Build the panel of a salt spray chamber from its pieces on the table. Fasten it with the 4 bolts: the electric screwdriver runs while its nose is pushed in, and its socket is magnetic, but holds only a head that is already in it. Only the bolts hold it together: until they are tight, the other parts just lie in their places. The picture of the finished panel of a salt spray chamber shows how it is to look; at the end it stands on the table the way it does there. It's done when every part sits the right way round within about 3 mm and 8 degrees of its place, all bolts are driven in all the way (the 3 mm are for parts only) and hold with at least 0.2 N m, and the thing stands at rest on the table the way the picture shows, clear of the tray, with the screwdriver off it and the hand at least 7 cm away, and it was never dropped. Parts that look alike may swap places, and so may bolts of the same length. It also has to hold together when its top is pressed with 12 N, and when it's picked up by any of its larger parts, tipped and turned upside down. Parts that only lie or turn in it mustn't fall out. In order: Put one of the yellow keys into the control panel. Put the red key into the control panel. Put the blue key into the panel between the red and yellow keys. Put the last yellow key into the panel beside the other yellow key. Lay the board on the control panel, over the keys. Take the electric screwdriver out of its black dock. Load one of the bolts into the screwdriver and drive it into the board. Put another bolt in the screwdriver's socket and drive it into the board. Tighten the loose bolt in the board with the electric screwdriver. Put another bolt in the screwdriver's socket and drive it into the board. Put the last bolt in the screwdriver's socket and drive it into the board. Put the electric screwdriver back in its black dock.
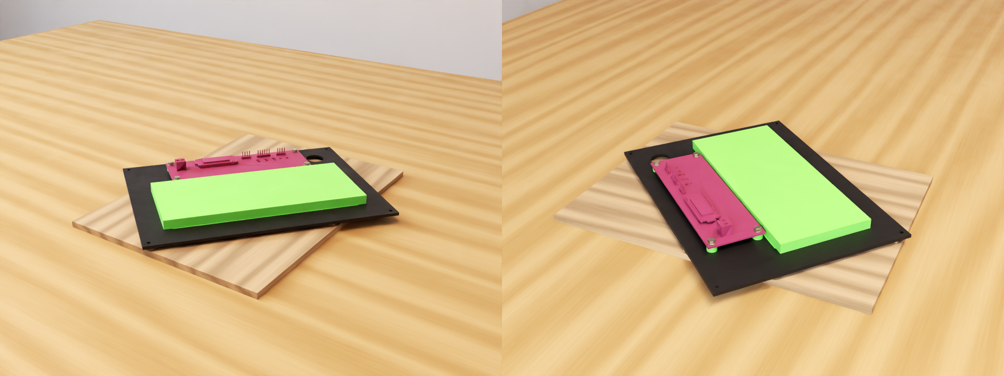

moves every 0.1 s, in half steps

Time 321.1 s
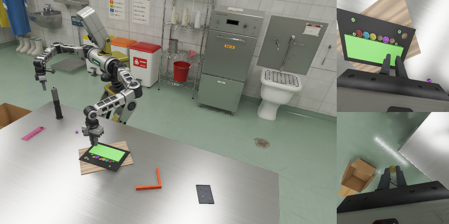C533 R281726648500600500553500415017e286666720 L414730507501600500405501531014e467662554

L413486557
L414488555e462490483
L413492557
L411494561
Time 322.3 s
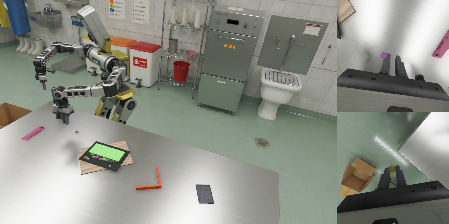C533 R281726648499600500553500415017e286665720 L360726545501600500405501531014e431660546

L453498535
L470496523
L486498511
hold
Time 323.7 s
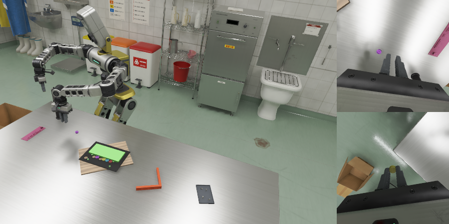C533 R282726643499600500556500417017e284665715 L358726548500600500404500526014e429660547

R496500512 L488500505
R499500506 L495500502500502500500
hold
hold
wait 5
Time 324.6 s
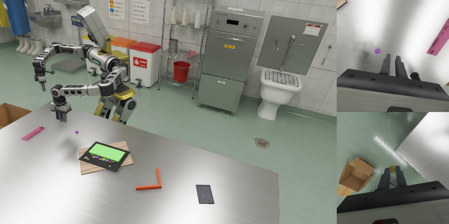C533 R282726645500600500555501417017e285665716 L356726549500600500404500528014e428660548

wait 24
R504500497498500499500 L500500504502500501500
R513498493496500496500 L498496513506500505500
R528494485491500491500 L499492529512500513500
R550486476482500482500 L502490550522500522500
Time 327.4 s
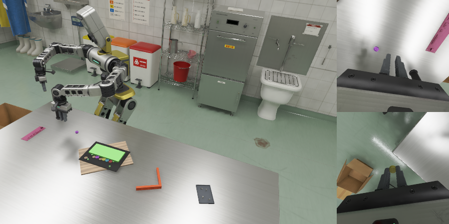C533 R285725643503600497555496417017e285666717 L356725552496600504404495528014e430660547

R570478468473500473500 L503486566531500531504
R583472463466500465500 L503484569538500537500
R587470461462500461500 L500484567540500540504
R585470460459500457500 L496484565540500540500
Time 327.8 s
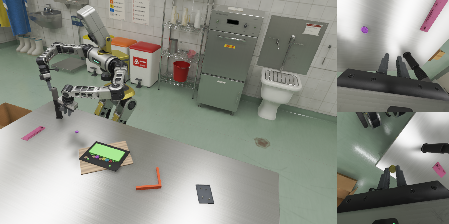C533 R301720635525593474550465421017e286667722 L357722566471591529409464522021e444665548

R583470459459500457500 L495484563540500540503
R578470461458500459500 L497484559540500540500
R573470461458500459500 L498484557540500540504
R572472460456500458500 L495480558540500540500
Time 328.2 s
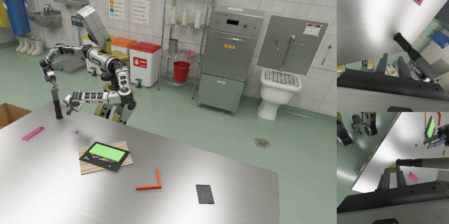C533 R318714627551570449534430437017e288671727 L356718579448567553424435507028e456672551

R573472458458500459500 L494480557540500540500
R575472453458500459500 L492480556540500540500
R576476451460500460500e505552478 L492480556540500540500
R570482454466500465500 L490478560540500540500
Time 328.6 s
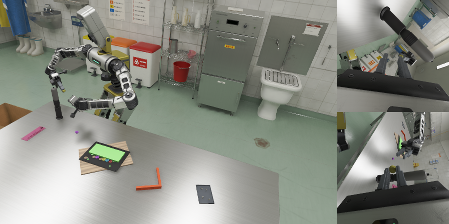C533 R334708617567534433509408463017e290680725 L354714591433531567446417485028e462681555

R557490462473500473500 L485476562538500539505
R541496471484500483500 L478474558537500539500
R522500482491500491500 L476478548531500531497
R511500492 L479484532522500522500
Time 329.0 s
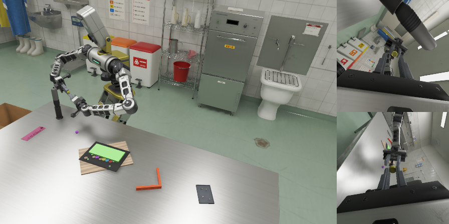C533 R343707611570515430496403476017e292690720 L350709603429494571469413462030e459696560

L486490520512500513500
Le492508503
hold
L500500500500500500500
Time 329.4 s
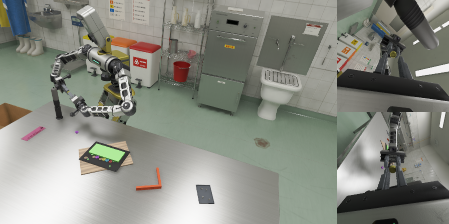C533 R344706610570514430496403476017e292690719 L349708606430487570474413457030e457699562

hold
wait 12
L500500500500500500494
L499500502
L496500504500500500493
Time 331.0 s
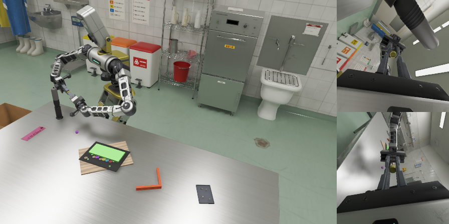C533 R344707610570514430496403476017e292690719 L348708606430486570474413457024e457699562

L492498507
L490496506500500500495
L490496506
L490498506
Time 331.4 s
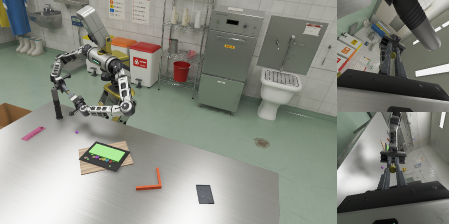C533 R344707610570514430496403476017e292690719 L347707607430486570474413457013e455700562

L492498507
L492500507
L495500506
L495500502
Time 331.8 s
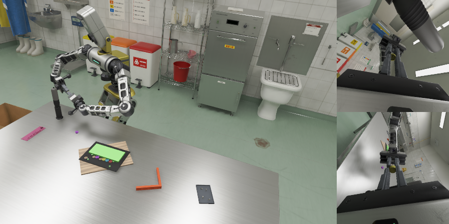C533 R344707610570514430496403476017e292690719 L345707609430486570474413457013e454701562

L496500503
L496500504
L497498505
L497498505
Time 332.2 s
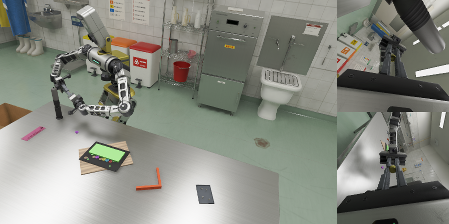C533 R344706610570514430496403476017e292690719 L344707609430486570474413457012e453701562

L496498504
L495498506
L495498506
R500500500 L502500501
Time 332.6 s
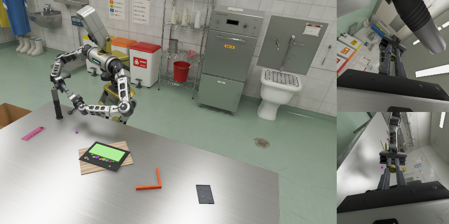C533 R343706611570514430496403476017e292690720 L344707610430486570474413457012e453702562

R503500499 L503500499
L501500498
hold
hold
R500500500
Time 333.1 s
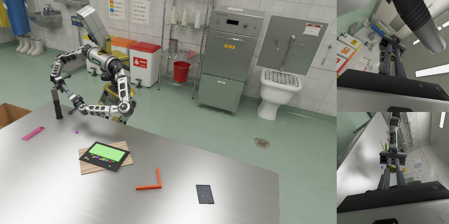C533 R343706611570514430496403476017e292690720 L344707610430486570474413457012e453701562

L500500500500500500507
hold
L503500499500500500507
hold
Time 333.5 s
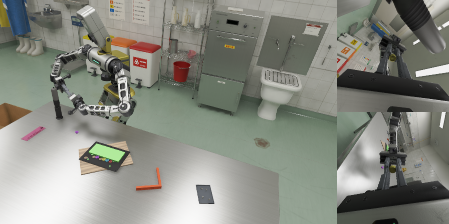C533 R343706611570514430496403476017e292690720 L344707610430486570474413457026e453701562

L501500498
L497500501
L495498502
L496498503
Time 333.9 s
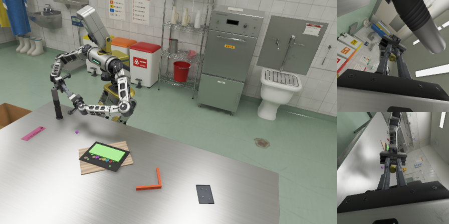C533 R343706611570514430496403476017e292690720 L344707610430486570474413457026e453701562

L499500502
hold
hold
hold
hold
hold
hold
L499500502
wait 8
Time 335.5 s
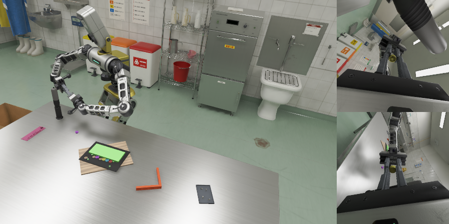C533 R343706611570514430496403476017e292690720 L344707610430486570474413457026e452702562

L498500499500500500483
hold
hold
L500500500
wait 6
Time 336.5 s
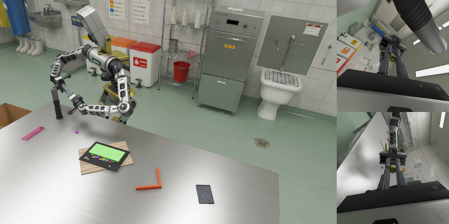C533 R343706611570514430496403476017e292690720 L344707610430486570474413457019e452702562

R500500500500500500514
R500500500500500500507
hold
hold
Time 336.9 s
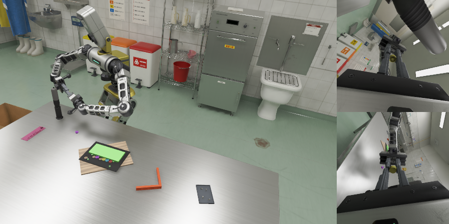C533 R343706611570514430496403476024e292690720 L343707610430486570474413457019e452702562

R500500500500500500504
hold
R499500502
R495498506
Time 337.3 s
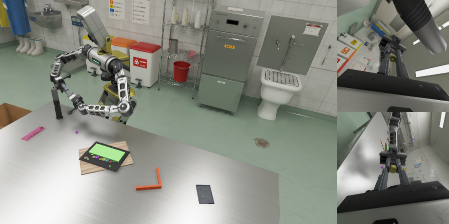C533 R343706611570514430496403476028e292690720 L343707610430486570474413457019e452702562

R487498512
R486498515
R486498515
hold
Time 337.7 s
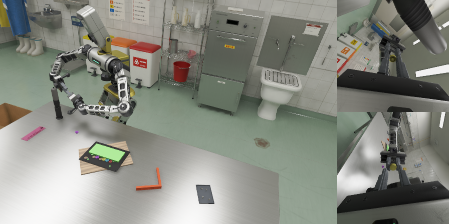C533 R340706614570514430496403476028e292689723 L343707610430486570474413457019e452702562

R496498503
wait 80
R497500501 L503500499
R491498509 L508500493
R479498514496498507500 L517502484498500499500
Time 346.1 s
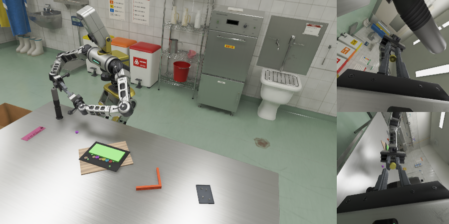C533 R339706615570514430496403476028e292688724 L344707609430486570474413457019e453701562

R465500516490496524500 L526506471496500496500
R450498511485492544505 L535510453491500491500
R437490504477484564500 L547512434485500486500
R434484498472476578504 L556518420480500481500
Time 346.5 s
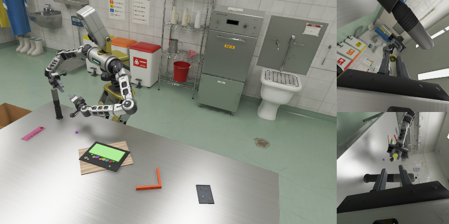C533 R329705617568527432526404488033e291683726 L352709600429496571469413463019e461693560

R437478491471468584500 L559522418478500478500
R446472482473462585505 L559522418476502477500
R454466477474456583500 L560522416474502476500
R462462474475450581505 L561522414473500473500
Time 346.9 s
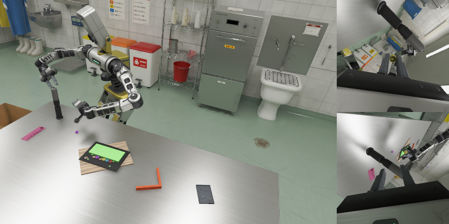C533 R318699614560555442576438520041e287677718 L364713582431520569454414479019e470680558

R471460470478444579500 L562522412471500472500
R479460465482440576505e484458411 L562522412471500470500
R488462461486436572500 L560524412471500470500
R495464462490430569505 L559526413469502469500
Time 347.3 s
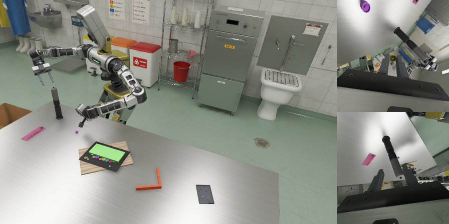C533 R313690607545578456578490562051e283669700 L378718563438549562436423496019e474671559

R502466461495426564500 L560528412469502469500
R511466461497422559500 L561526410468500470500
R520470461502418555500 L560524412468500470500
R530474462506416550500 L558520415469500469500
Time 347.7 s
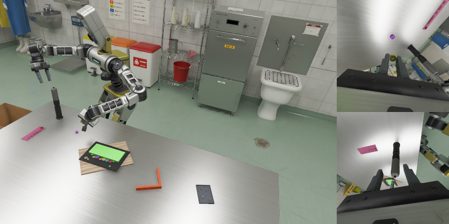C533 R314683599526593475529517594056e286659678 L391724544452574548421440513019e475669559

R543484463511416546500 L561520414469502469500
R550496467513420540500e550448413 L562522412469502469500
R551506474513430531500e549448433 L563526411470500471500
R544512484513446522500e541452454 L562526412471500472500
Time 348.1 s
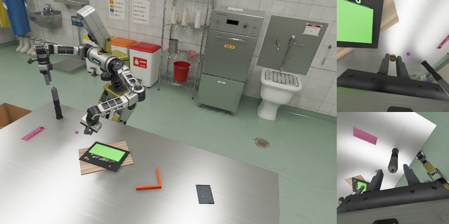C533 R324682592506600494468507595056e296648659 L404728525471591529410464524019e473669557

R531512491509464513500e530466472 L563524415473502473500
R518510496505480507500 L563524415473502473500e482498491
R507506499504492502500 L562530417474502476500
L556532419477500479500
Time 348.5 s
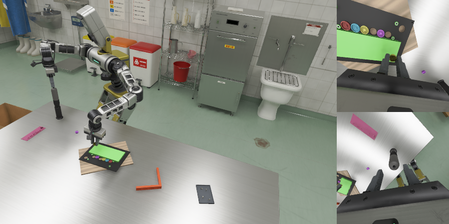C533 R329684590500600500451500587056e300643655 L418733507489599511405487529019e469669556

L550536431482500482500
L540532446487502487500
L525526463491502491500
L515518479
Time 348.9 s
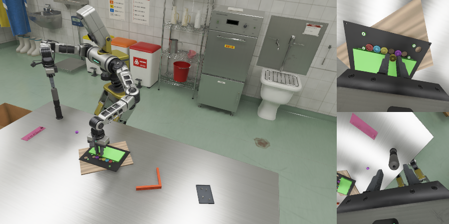C533 R329684590500600500451500587056e300643655 L426740495500600501405499530019e464672554

L504508491496500498500
L501502498
hold
hold
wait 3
